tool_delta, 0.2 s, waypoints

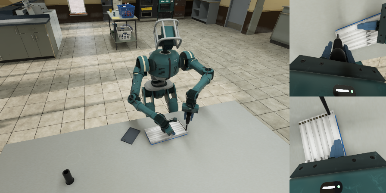R 216 958 899, 57 81 16, 28 -1 -96, 0. L 319 846 942, 0 100 -1, -97 1 24, 35. Base. Camera 999, 0 57 82, 100 0 0

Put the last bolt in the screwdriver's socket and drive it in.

R496499504501499500500 L500500505500499500465 B500500500
